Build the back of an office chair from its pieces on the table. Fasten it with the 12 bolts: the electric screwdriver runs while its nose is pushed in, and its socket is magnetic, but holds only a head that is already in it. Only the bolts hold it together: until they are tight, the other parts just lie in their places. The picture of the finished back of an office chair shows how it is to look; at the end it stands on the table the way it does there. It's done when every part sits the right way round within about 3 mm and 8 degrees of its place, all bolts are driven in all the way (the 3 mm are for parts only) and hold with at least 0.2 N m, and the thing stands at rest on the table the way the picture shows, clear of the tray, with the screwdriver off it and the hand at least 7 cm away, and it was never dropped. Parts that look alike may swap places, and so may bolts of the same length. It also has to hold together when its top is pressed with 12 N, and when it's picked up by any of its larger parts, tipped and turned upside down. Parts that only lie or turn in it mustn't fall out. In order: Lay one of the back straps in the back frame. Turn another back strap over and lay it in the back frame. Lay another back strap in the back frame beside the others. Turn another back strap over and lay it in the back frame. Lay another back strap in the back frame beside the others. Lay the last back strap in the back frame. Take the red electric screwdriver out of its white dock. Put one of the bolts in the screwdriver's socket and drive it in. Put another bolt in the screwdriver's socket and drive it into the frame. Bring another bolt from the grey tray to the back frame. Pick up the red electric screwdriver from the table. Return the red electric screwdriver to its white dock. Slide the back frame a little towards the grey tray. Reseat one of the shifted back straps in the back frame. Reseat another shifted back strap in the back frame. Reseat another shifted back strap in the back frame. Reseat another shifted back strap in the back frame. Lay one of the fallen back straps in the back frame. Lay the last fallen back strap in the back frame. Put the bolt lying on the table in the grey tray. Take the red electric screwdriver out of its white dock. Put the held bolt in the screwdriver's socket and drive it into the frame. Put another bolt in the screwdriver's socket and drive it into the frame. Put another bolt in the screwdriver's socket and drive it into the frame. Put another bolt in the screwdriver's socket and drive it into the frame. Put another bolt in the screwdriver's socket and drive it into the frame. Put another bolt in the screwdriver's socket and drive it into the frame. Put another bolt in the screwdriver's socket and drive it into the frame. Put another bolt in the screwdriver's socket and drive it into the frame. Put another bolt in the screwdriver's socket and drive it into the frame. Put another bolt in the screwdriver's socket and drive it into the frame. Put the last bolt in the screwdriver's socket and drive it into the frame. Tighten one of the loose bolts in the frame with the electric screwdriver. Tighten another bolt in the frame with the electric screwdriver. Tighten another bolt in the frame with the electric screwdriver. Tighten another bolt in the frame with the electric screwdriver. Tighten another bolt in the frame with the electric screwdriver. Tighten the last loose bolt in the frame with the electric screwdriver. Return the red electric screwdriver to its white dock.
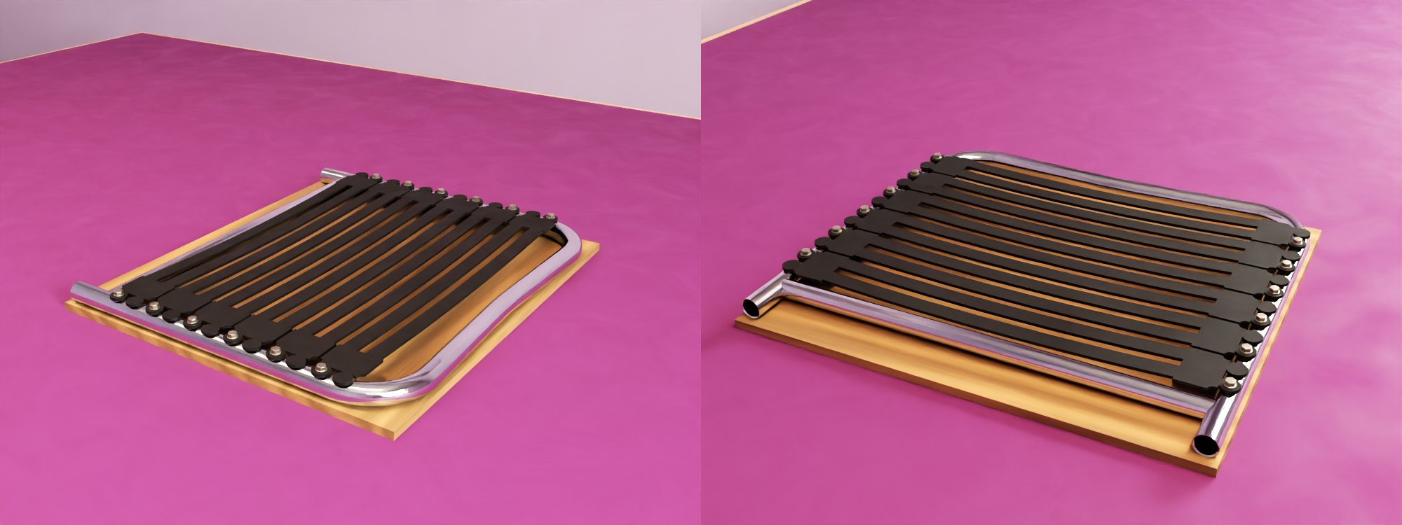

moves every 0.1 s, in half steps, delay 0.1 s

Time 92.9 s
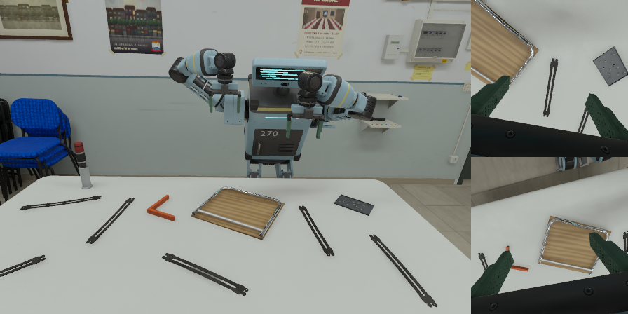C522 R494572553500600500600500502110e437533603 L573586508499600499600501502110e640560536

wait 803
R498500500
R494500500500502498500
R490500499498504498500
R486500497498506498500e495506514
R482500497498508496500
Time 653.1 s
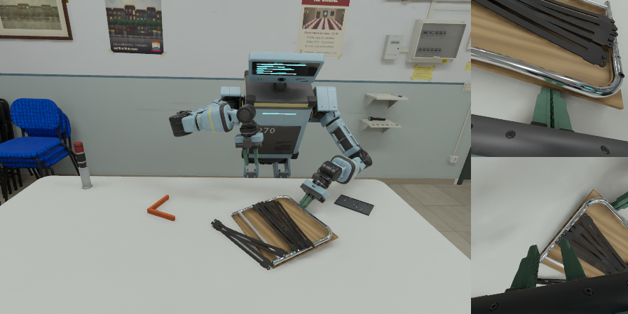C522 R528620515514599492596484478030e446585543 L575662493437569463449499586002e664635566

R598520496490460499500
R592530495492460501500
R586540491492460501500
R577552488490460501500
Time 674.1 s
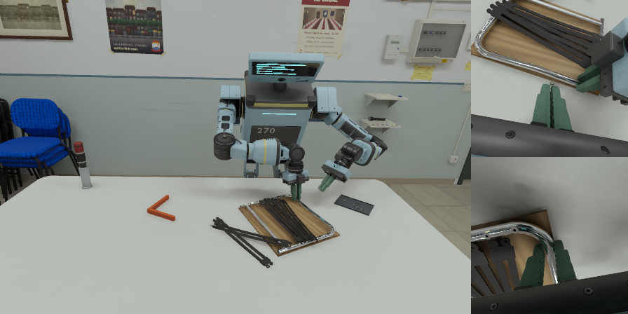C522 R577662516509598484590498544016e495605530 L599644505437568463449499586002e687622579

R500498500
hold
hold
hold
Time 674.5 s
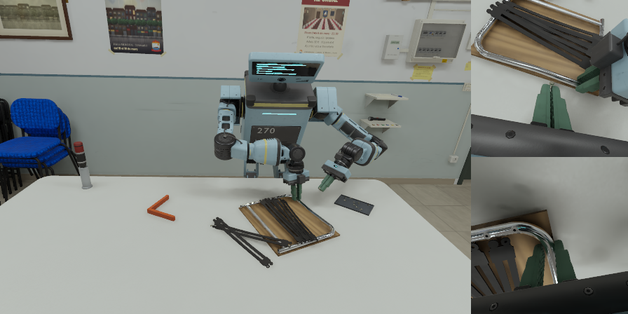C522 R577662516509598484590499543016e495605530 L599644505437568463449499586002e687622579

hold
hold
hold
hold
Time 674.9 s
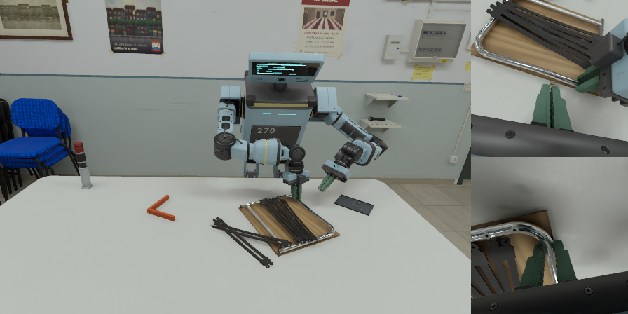C522 R577662516509598485590499544016e495605530 L599644505437568463449499586002e687622579

hold
hold
hold
hold
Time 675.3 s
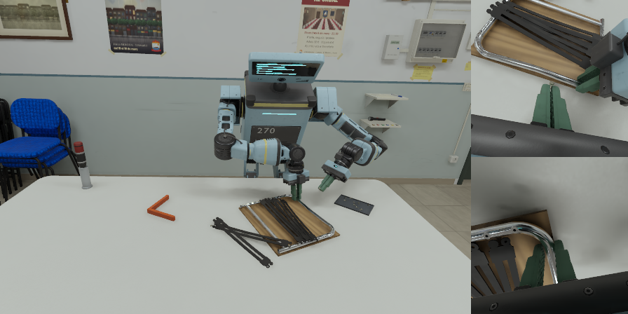C522 R577662516509598485590499544016e495605530 L599644505437568463449499586002e687622579

hold
hold
hold
hold
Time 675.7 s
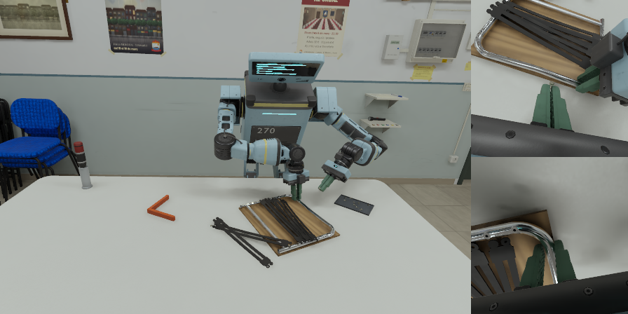C522 R577662516509598485590499544016e495605530 L599644505437568463449499586002e687622579

hold
R498500500
hold
hold
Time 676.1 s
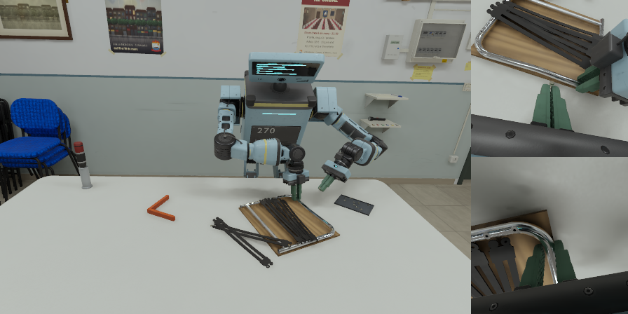C522 R577662516509598485590499544016e495605530 L599644505437568463449499586002e687622579

hold
hold
hold
hold
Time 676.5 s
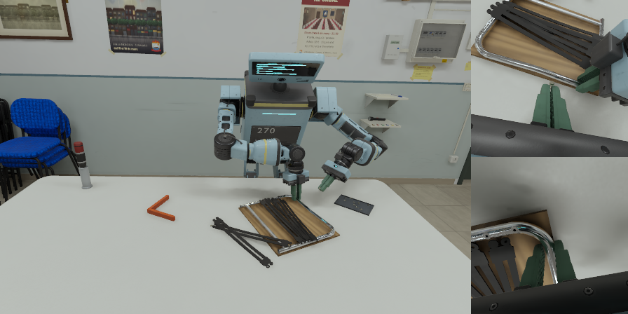C522 R577662516509598485590499544016e495605530 L599644505437568463449499586002e687622579

hold
R500500500
R500502500
hold
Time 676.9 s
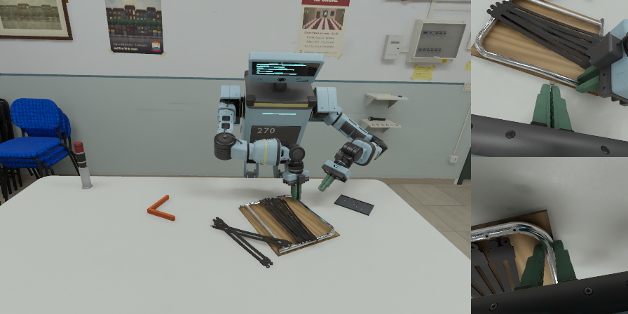C522 R577662516509598485590499544016e495605530 L599644505437568463449499586002e687622579

hold
hold
hold
hold
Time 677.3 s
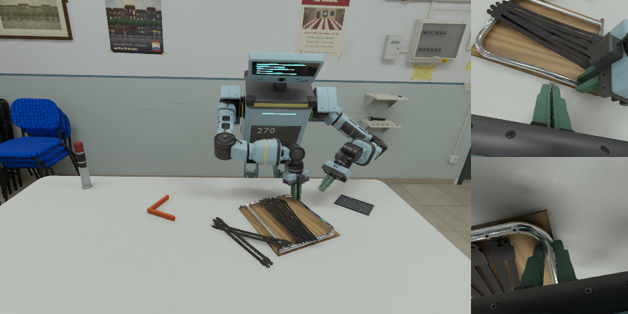C522 R577662516509598485590499544016e495605530 L599644505437568463449499586002e687622579

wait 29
R500506498500498500514
hold
hold
hold
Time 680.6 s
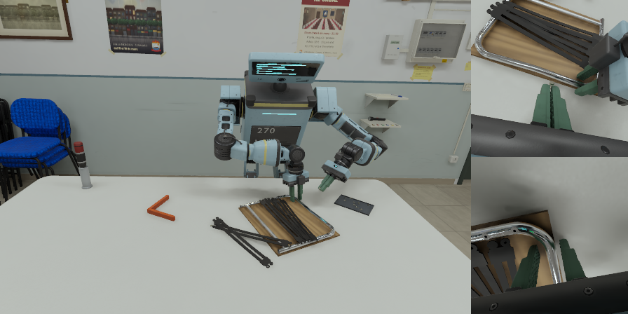C522 R577663516509598485590499544030e495605530 L599644505437568463449499586002e687622579

hold
R500496502
R500490502
R498482500
R494472498500502500510
R484462499502502502500
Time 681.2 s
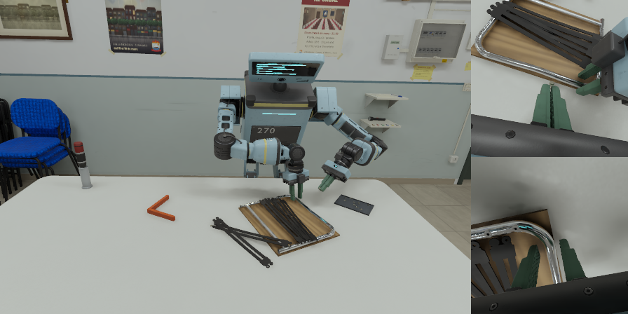C522 R577661516509598485590499545030e495604529 L599644505437568463449499586002e687622579

R474454500504500504500
R458452499506500504500
R442452499510500505500
R432450497513500507500
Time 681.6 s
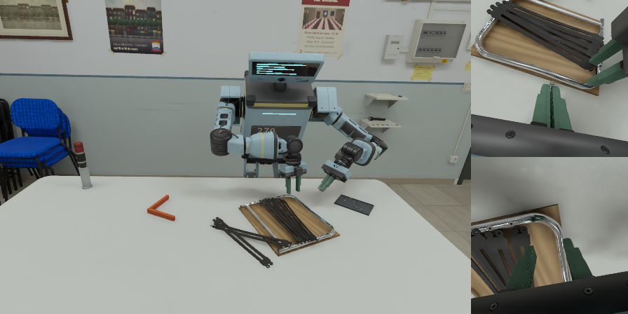C522 R571651516507599487590499544040e490599528 L599644505437568463449499586002e687622579

R427450496513502507500
R431454495513502507500
R439462495511500507500
R454472496508500505500
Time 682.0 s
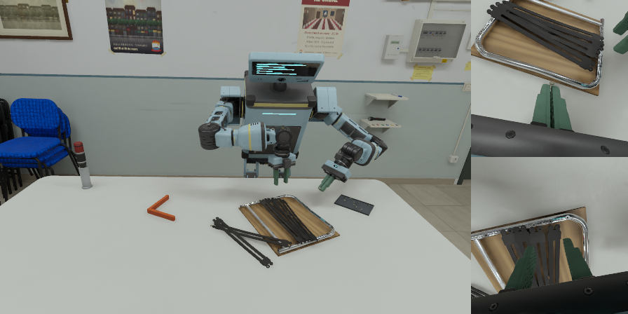C522 R556640515503600496590499543040e478592529 L599644505437568463449499586002e687622579

R470482496
R484492499502500502500
R494496500
hold
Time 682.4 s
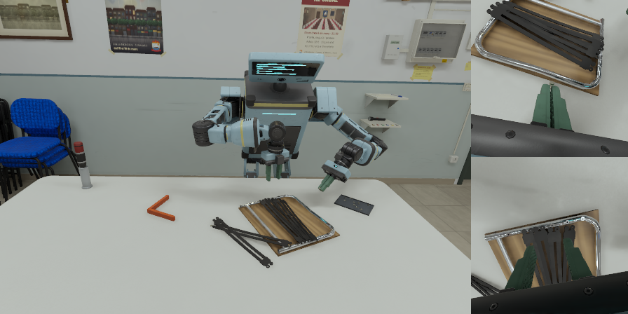C522 R548636514500600500590500543040e473590530 L599644505437568463449499586002e687622579

hold
hold
hold
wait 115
B504503500
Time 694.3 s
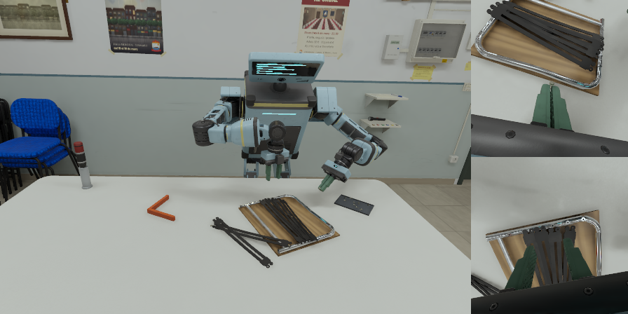C522 R548635514500600500590500543040e473590530 L599644505437568463449499586002e687622579

B513510500
B522517500
B530524500
B536529499
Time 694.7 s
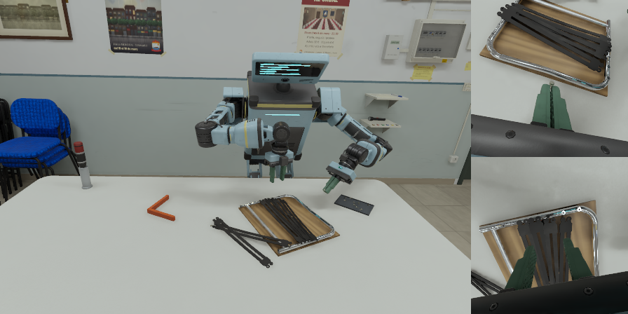C522 R553635508500600500590500543040e477590525 L604644499437568463449499586002e691622574

B540531499
B541532499
B540531500
B537529500
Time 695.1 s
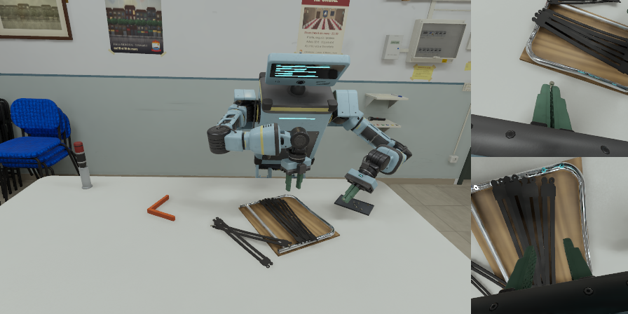C522 R568636490500600500590500543040e491590508 L618644481437568464449499586002e705622557

B531524499
R498500502 B523518499
B515511500
B506505500
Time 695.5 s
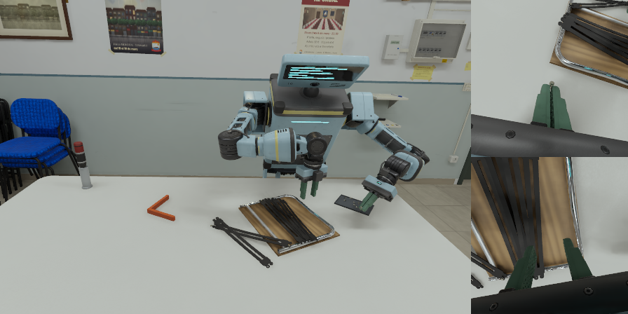C522 R578636477500600501590500543040e502590495 L629644468437568464449498586002e716622543

hold
hold
hold
hold
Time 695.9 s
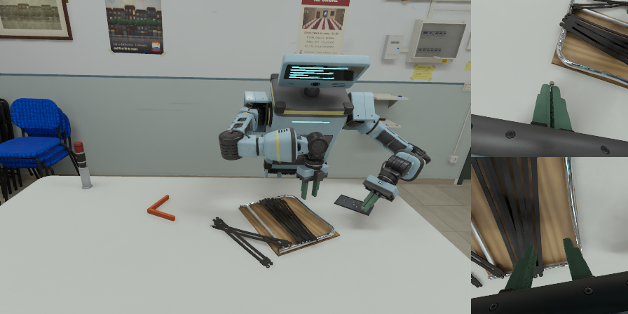C522 R578635477500600500590500543040e503590493 L629644468437568464449499586002e717622542

hold
hold
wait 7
R500500500500500500503
R500500498500508500500 L504496502498504494500
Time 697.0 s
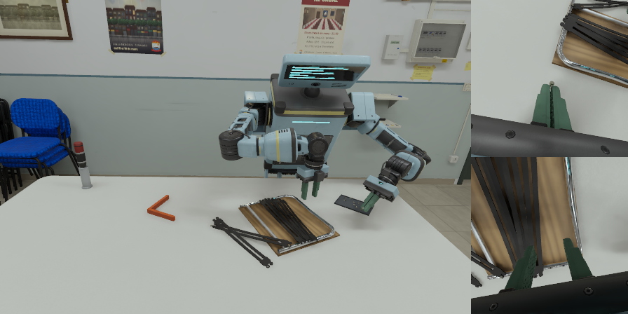C522 R578636477500600500590500543040e503590493 L629644468437568464449499586002e717622542

R500502494500518502497 L510488505493512489500
R499504490498532504500 L521480508486522479500
R499506488496546504500 L529472510482532471500
R499510484496560504500 L535462511479542464500
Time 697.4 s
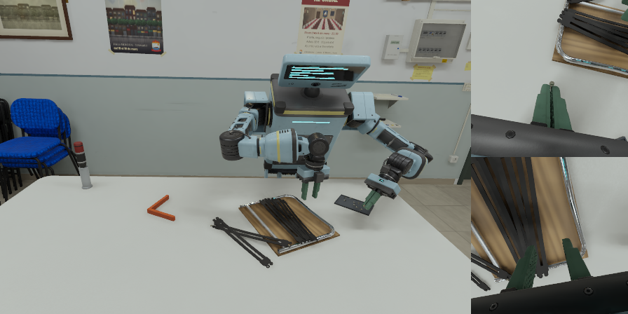C522 R578636476498600500595502530038e504590493 L631641469440572465457508590002e719619541

R498512480496568504500 L541454513479550458500
R498510478494572504500 L545450512479554458500
R496508480493572507500 L545450514481556459500
R496508480490572505500 L545450516485558459500
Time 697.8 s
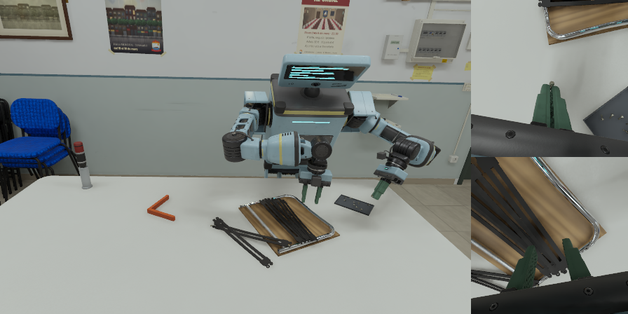C522 R578638471494600499598505480038e507591492 L640632472452583472498531595002e722609536

R496510478490572505500e510486495 L545450516487560461500
R496510478490572505500 L543450515489562463500
R498510480488572503500e512492497 L543448515491562465500
R499510482488572503500 L543448515495564466500
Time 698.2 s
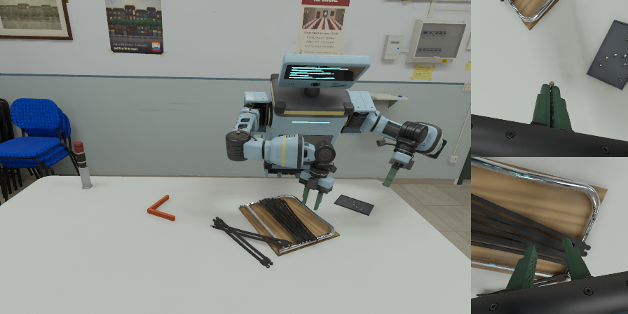C522 R577640466488599497572506431038e510590491 L650620475468593481549534580002e722600531

R496508480486570503500 L543450515497566468500e500448480
R496512480486570501500 L543452515500566470500e507428489
R496510480484570501500 L543450515502564472500e508420497
R496508480484572501500e514490497 L539452515506560475500e504428498
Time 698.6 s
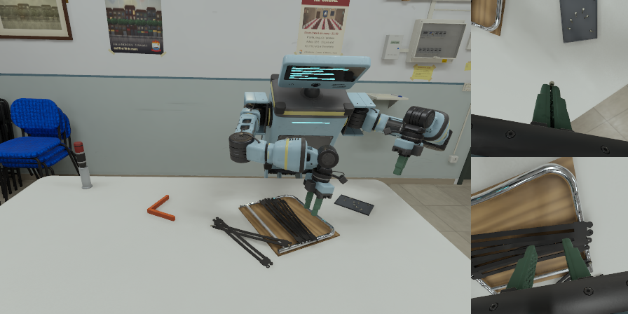C522 R577643462484598495526499403038e512591491 L659609479484598490588519544002e723588528

R496512480484572501500e514486495 L533460511506552479500e500444498
R496508478482570501500 L525470508505538486500e500458500
R496508478482570501500e514506499 L515482507503524490500e500470502
R498508478480570500500 L506490504502512496500
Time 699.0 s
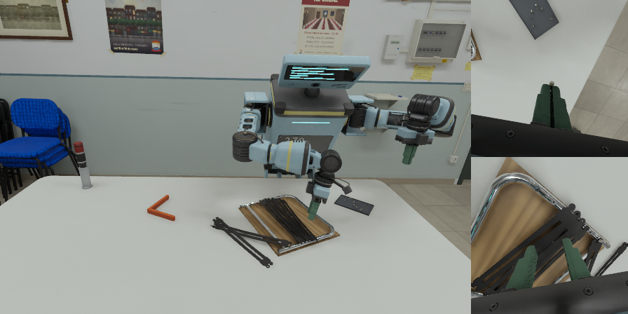C522 R576645457479597492472486405038e515590490 L666600481497600498600503507002e723574528

R500508478478568500500 L502496500
R498514480480568500500 L502504500502500500500
R498508480478568500500 L500500500
R499508482478562500500
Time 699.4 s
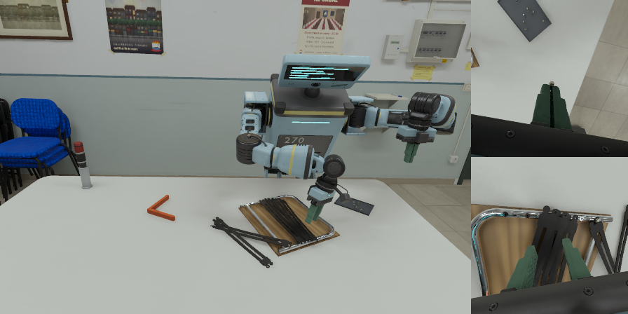C522 R575647452474596490428474436038e519592490 L667599482499600499600501502002e723573528

R499508484482552499500
R499506488486538499500
R501504492490524499500
R500502496496514500500
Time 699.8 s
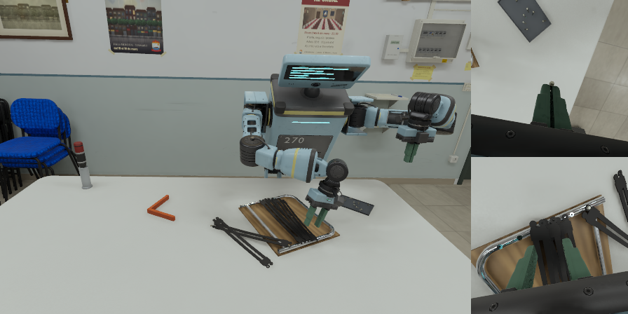C522 R574648449470595489409468473038e522594490 L667599482499600499600501502002e723573528

hold
hold
hold
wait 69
R500504504
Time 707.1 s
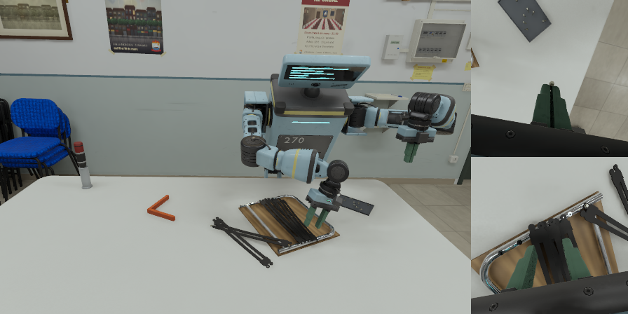C522 R574649448469594489408467479038e523594490 L667599482499600499600501502002e723573528

R501508510
R499514518498498500500e490498501
R498518524e488490499
R496524526500500502500
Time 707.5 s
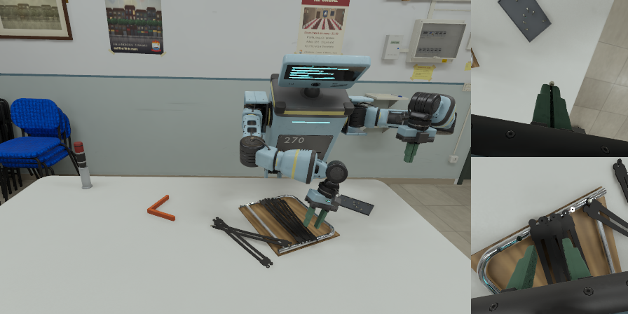C522 R574651451469594488408467479038e522595490 L667599482499600499600501502002e723573528

R496528528
R496528522
R497526516498500500500
R497520508
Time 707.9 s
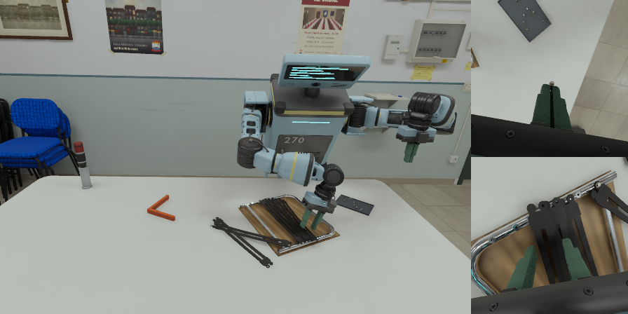C522 R573657456468594488408466479038e520596491 L667599482499600499600501502002e723573528

R496516502
R496510500
hold
R500502500
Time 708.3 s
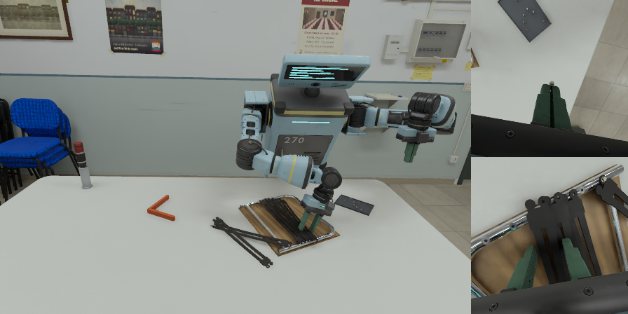C522 R573660457468594487408466479038e519598491 L667599482499600499600501502002e723573528

hold
R500500500
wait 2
R500500500500500500496
hold
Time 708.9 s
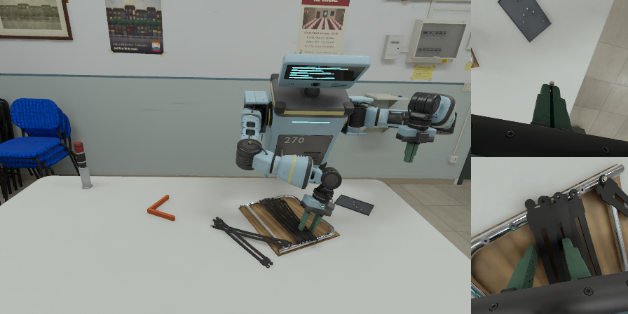C522 R573660457468594487408466479038e519598491 L667599482499600499600501502002e723573528

R500500500500500500496
hold
R500500500500500500496
hold
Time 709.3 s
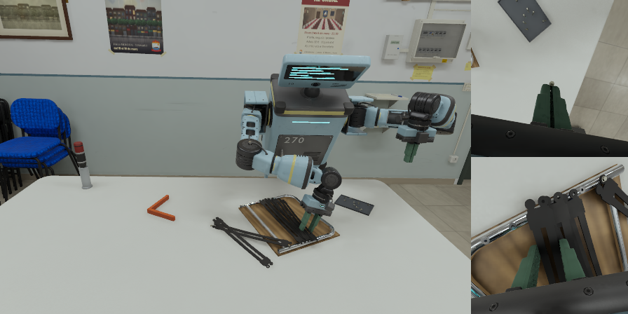C522 R573660457468594487408466479028e519598491 L667599482499600499600501502002e723573528

R500500500500500500496
hold
hold
hold
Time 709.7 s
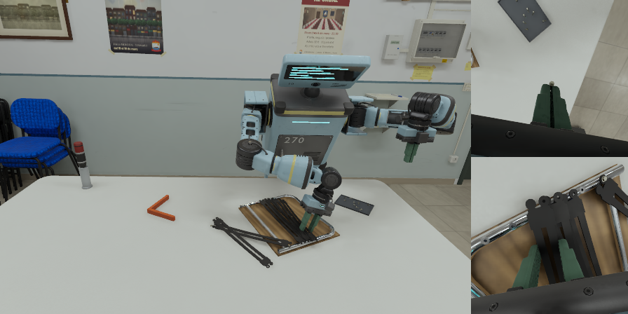C522 R573660457468594487408466479027e519598491 L667599482499600499600501502002e723573528

hold
hold
hold
R500500500500500500490
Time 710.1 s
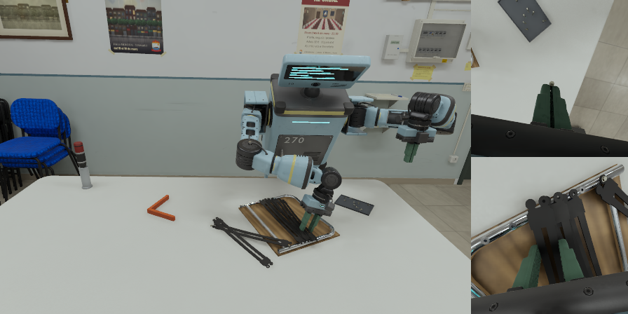C522 R573660457468594487408466479027e519598491 L667599482499600499600501502002e723573528

R500498500
R502496500
R502490500
R502486502
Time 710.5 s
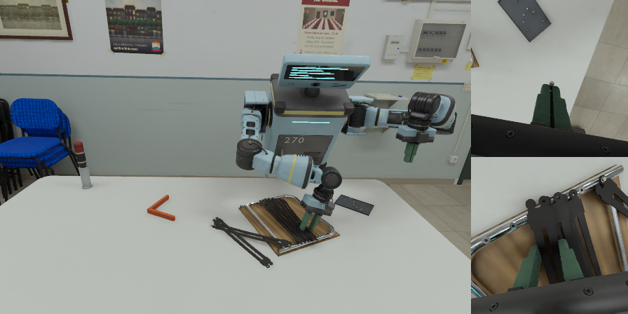C522 R573659457468594487408466479027e519598491 L667599482499600499600501502002e723573528

R504482502502500500500
R510478501502498498500
R518478501504494494500
R528482502507492487500
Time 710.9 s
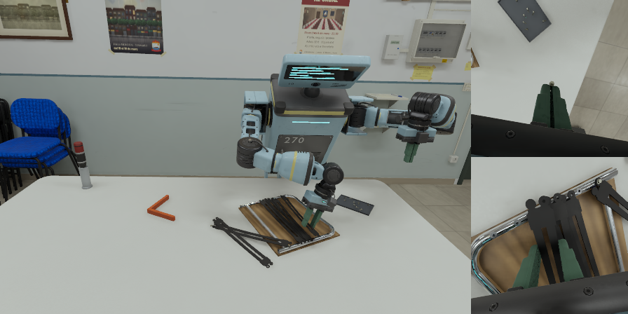C522 R575655458470594488408467477027e519596491 L667599482499600499600501502002e723573528

R538484501511488481500
R548484500512484475500
R550488500512484475500
R548490502510484477500
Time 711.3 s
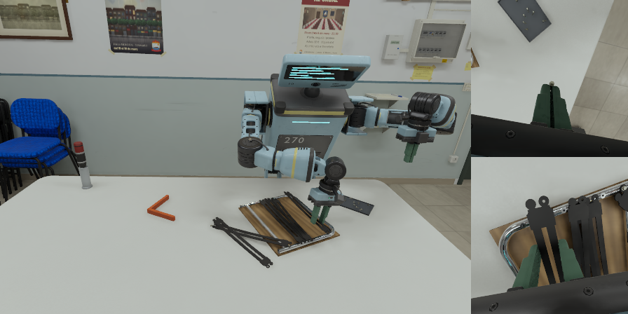C522 R584651458486599493407484466027e520596491 L667599482499600499600501502002e723573528

R536494503509488481500
R524496502505492488500
R514498501502496494500
hold
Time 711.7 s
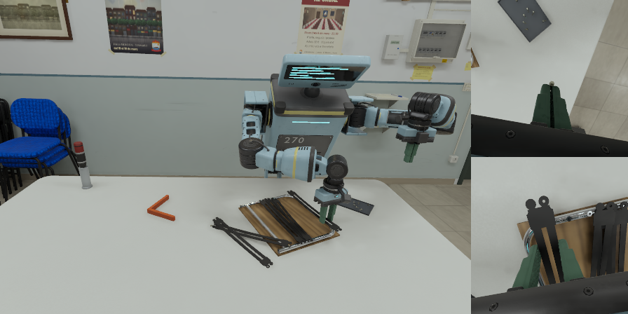C522 R591650458498600498409497458027e522597491 L667599482499600499600501502002e723573528

hold
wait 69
R498502504
R497506508
R493514517502500502500
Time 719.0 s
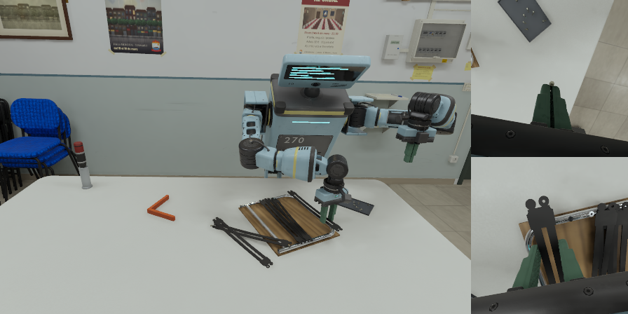C522 R591650458498600498409497458027e522597491 L667599482499600499600501502002e723573528

R490522523502500506500
R486528527500500506500
R484532529500498506500
R486528523500500506500
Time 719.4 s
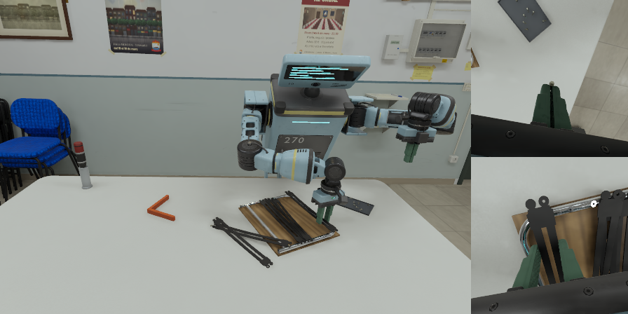C522 R589655463495600498409495458027e520600492 L667599482499600499600501502002e723573528

R491522515500500504500
R497514508
R498508504
hold
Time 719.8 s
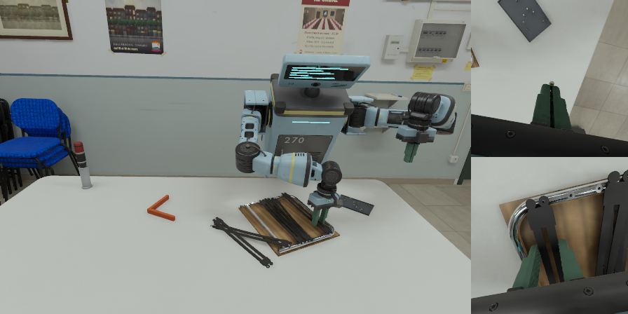C522 R587660467492600499410492457027e518602492 L667599482499600499600501502002e723573528

hold
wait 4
R500502500
R502504500
hold
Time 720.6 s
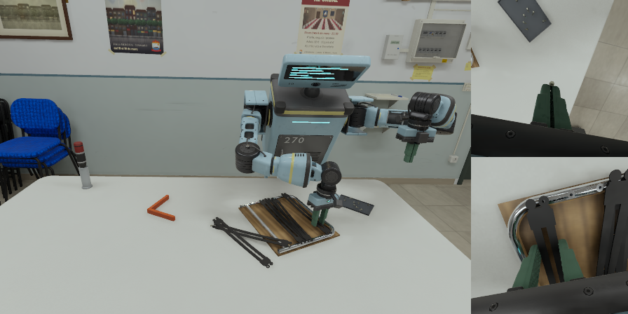C522 R587660467492600499410492458027e518602493 L667599482499600499600501502002e723573528

hold
hold
hold
hold
